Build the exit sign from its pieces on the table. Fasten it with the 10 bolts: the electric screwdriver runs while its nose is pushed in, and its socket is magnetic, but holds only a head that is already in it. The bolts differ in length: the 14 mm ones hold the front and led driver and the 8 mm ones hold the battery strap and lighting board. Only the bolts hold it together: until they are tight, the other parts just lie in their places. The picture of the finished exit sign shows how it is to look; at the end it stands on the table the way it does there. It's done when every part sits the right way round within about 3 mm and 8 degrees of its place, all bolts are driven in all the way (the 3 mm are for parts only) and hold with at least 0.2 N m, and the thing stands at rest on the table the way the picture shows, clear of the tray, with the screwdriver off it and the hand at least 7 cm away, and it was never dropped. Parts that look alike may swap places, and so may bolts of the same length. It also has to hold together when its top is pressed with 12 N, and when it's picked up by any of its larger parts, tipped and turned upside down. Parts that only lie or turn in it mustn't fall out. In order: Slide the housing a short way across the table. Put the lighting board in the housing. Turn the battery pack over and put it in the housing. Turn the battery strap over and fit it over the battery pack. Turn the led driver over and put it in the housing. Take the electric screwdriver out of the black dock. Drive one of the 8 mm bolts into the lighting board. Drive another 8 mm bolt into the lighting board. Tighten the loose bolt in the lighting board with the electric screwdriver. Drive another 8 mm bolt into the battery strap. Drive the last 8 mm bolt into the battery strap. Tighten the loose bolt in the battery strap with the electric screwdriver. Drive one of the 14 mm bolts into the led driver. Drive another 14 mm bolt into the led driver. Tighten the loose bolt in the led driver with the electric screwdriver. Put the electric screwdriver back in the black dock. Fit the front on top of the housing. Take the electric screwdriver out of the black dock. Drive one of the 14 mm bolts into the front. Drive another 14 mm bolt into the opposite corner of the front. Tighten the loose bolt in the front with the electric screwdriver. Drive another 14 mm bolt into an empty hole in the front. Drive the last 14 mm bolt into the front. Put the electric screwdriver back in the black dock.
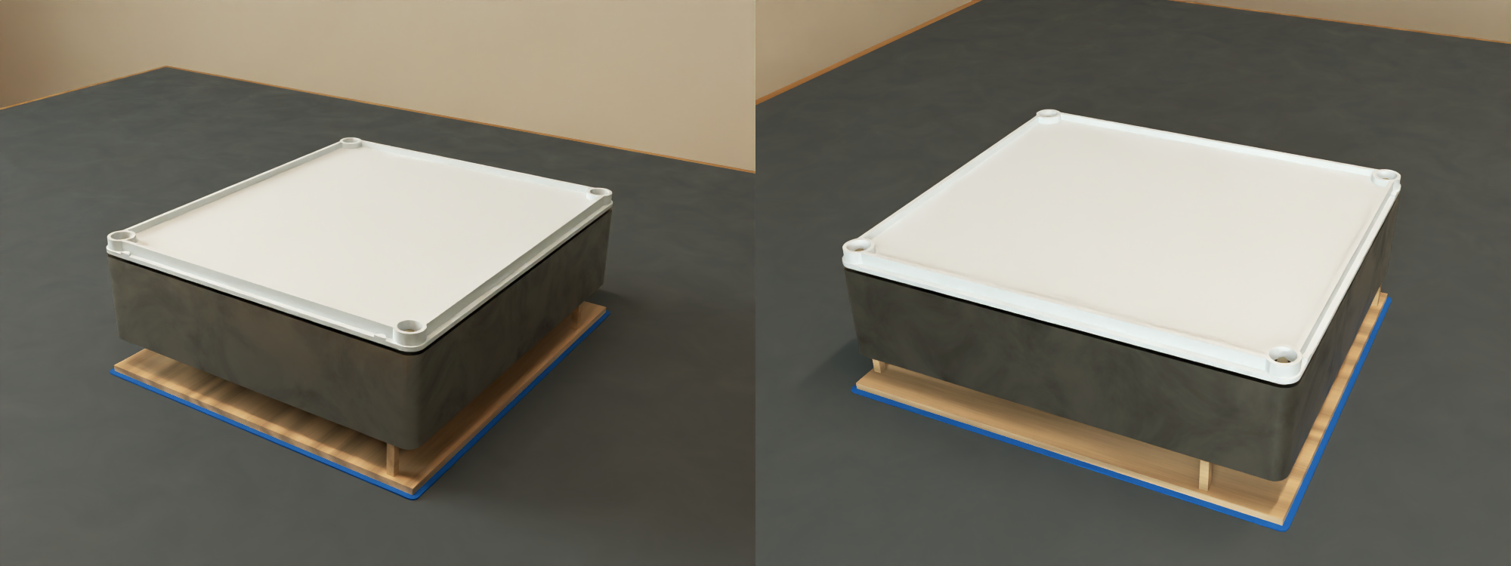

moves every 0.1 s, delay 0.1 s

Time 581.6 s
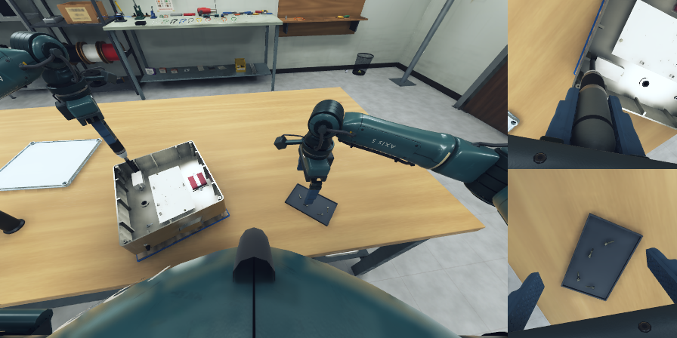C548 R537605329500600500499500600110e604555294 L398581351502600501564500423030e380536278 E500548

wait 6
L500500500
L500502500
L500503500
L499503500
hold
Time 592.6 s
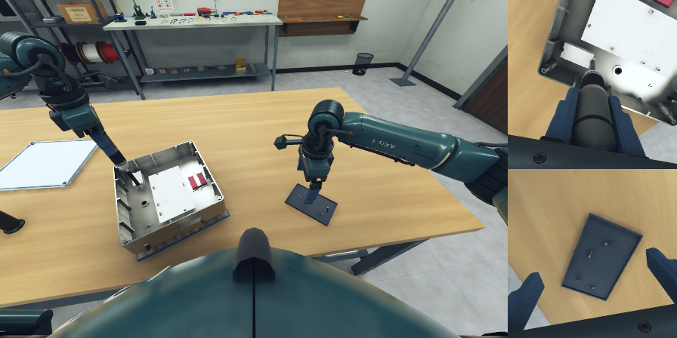C548 R537605329500600500499500600110e604555294 L407579337501600501564500423030e375536269 E500548

L501509498
L500511499
L499509500
L499504500
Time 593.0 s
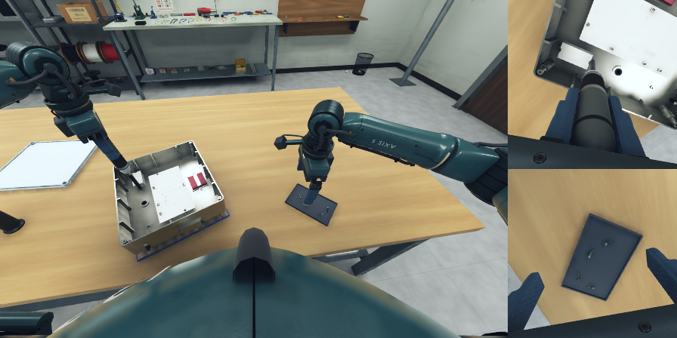C548 R537605329500600500499500600110e604555294 L407583336501600501564500423030e375537269 E500548

L500504499
L500506499
L500507500
hold
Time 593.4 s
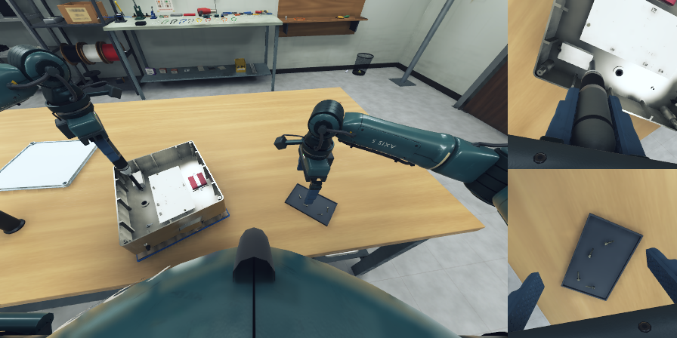C548 R537605329499600500499500600110e603555294 L407583336501600501564500423030e374537269 E500548

hold
hold
hold
hold
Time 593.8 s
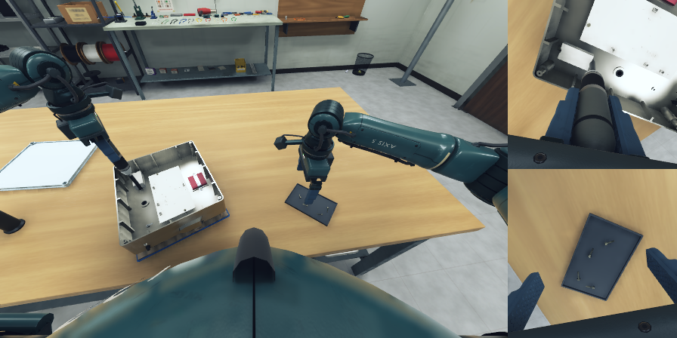C548 R537605329499600500499500600110e603555294 L407584337501600501564500423030e374538269 E500548

hold
hold
hold
hold
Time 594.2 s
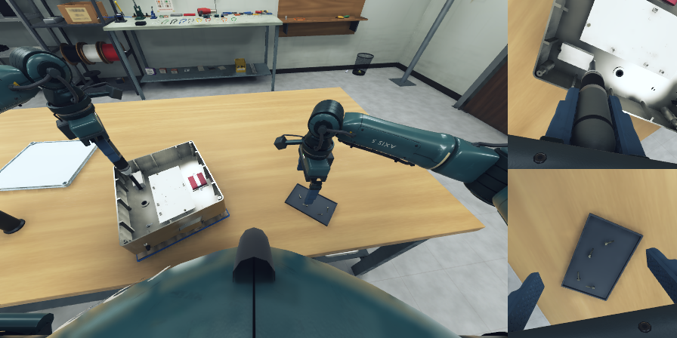C548 R537605329499600500499500600110e603555294 L407584337501600501564500423030e374538269 E500548

hold
L500501500
L500498500
hold
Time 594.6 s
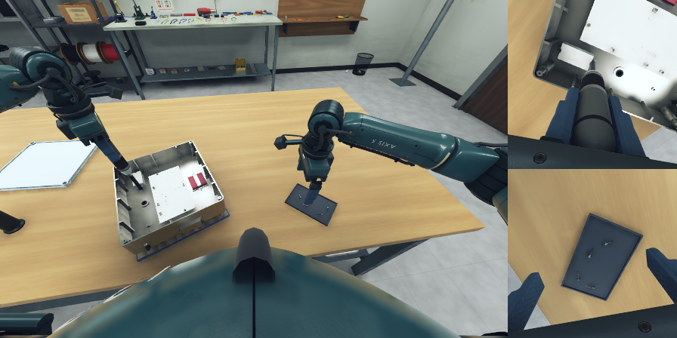C548 R537605329499600500499500600110e603555294 L407584337501600501564500423030e374538269 E500548

hold
L500499499
hold
hold
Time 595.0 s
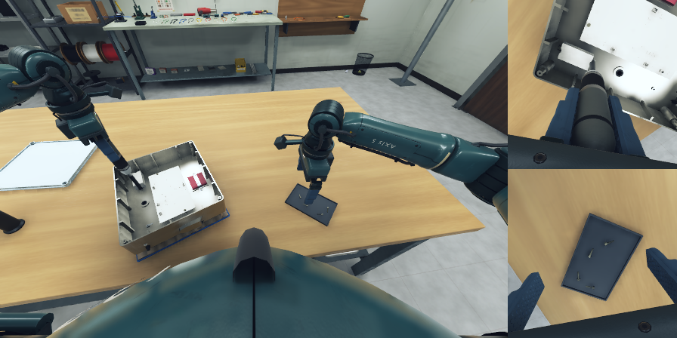C548 R537605329500600500499500600110e604555294 L407584336501600501564500423030e374537268 E500548

hold
hold
hold
hold
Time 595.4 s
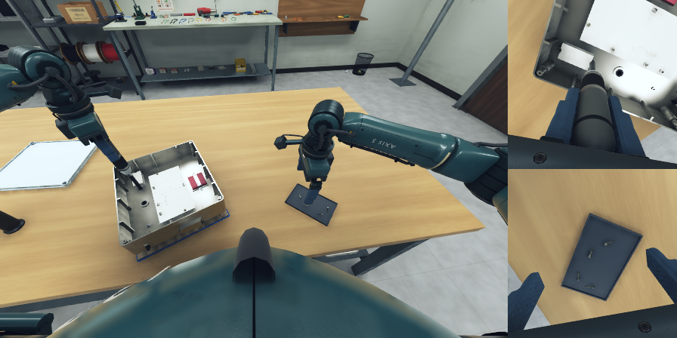C548 R537605329500600500499500600110e604555294 L407584336501600501564500423030e374538268 E500548

L501500500
L501502500
L501504500
L500506500
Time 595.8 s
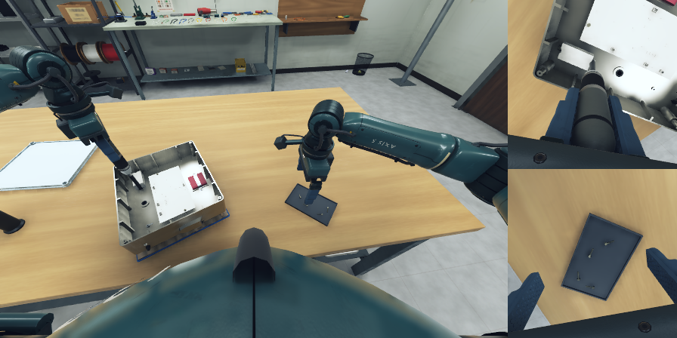C548 R537605329499600500499500600110e603555294 L407584337501600501564500423030e374538269 E500548

L500506500
hold
L500504499
hold
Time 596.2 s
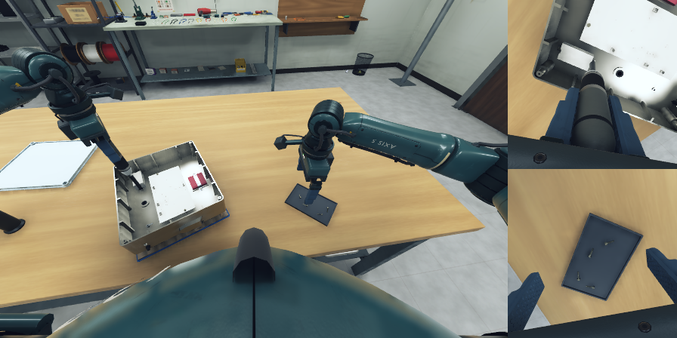C548 R537605329499600500499500600110e603555294 L407584337501600501564500423030e374538269 E500548

L499504500
L500505500
L500505500
hold
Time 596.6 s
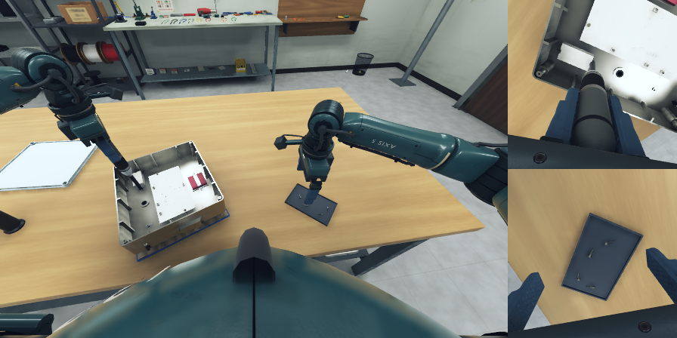C548 R537605329499600500499500600110e603555294 L407585337501600501564500423030e374538269 E500548

hold
L500505500
hold
hold
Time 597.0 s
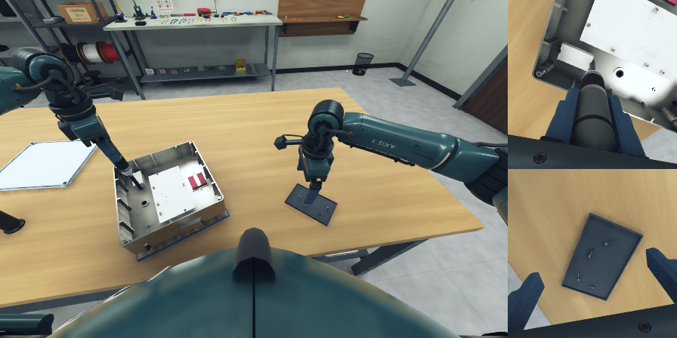C548 R537605329499600500499500600110e603555294 L407585337501600501564500423030e374538269 E500548

hold
hold
hold
hold
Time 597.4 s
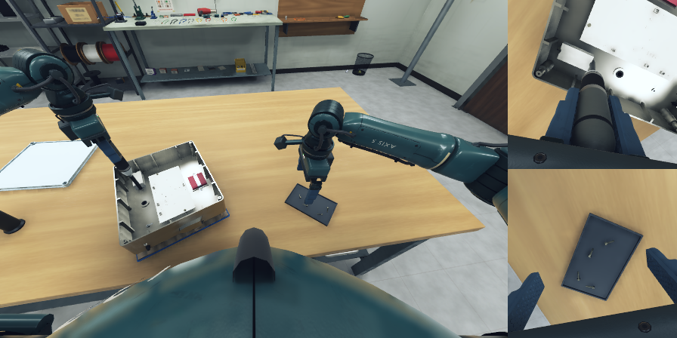C548 R537605329499600500499500600110e603555294 L407585337501600501565500424030e374538269 E500548

hold
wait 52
R504499499 L500503499
R509497498500499500500 L500501500
R517494496500498500500 L500495499
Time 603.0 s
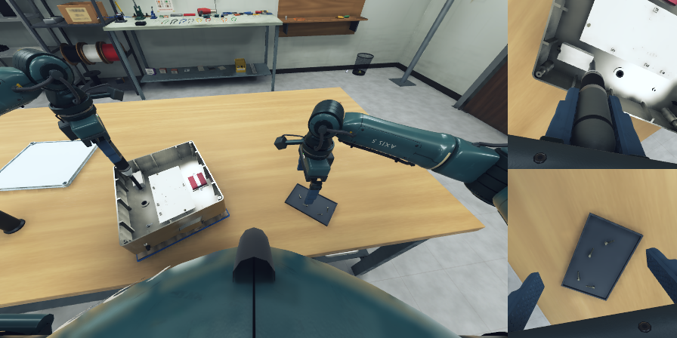C548 R538605329500600500499500600110e604555294 L407585337501600501564500423030e374538269 E500548

R524490494500497500500 L500489499
R532486490500497500500 L499479498
R538482485500496500500 L499469498
R541481485500495500500 L503466500
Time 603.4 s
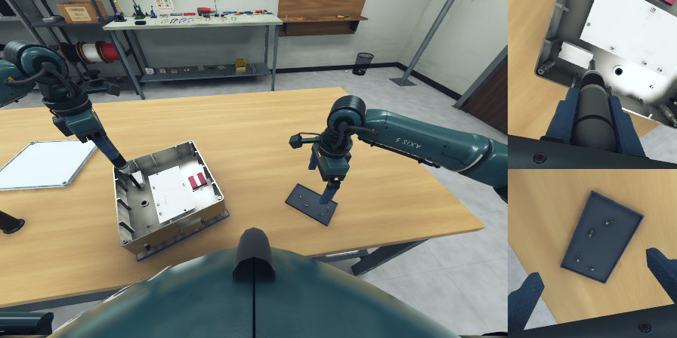C548 R547601326499600500496500600110e612552288 L407580336501600500564500423030e374537269 E500548

R542480486500495500500 L509466501e504487508
R542479487499495500500e525485467 L517471500
R541480487499495500500 L526476498500499500500e507490512
R535484490499496499500e517492473 L536485496
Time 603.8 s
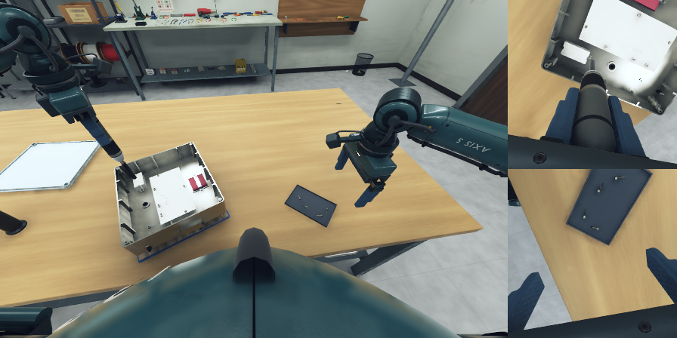C548 R565594320499600500488500599110e624546274 L410568336501600501564500423030e376534272 E500548

R528485493500497499500 L545488496e512491517
R519492493500498500500 L550496495500499500500
R513493496500498500500 L554494497
R507498497 L554498496500499500500e521488524
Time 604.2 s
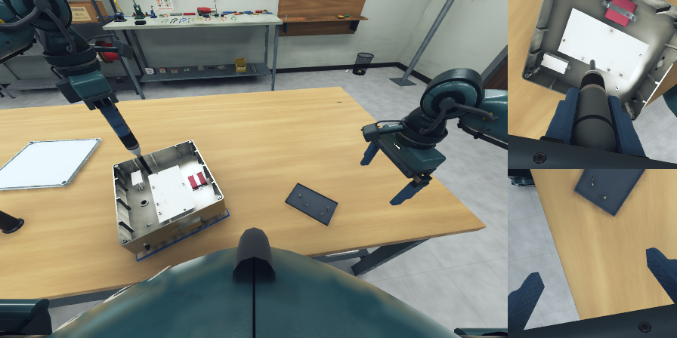C548 R577586317499600500483500599110e630541264 L428561334501600501565500424030e381529279 E500548

L553498496
L553496497500499500500
L554496497500498499500e531490526
L553495499
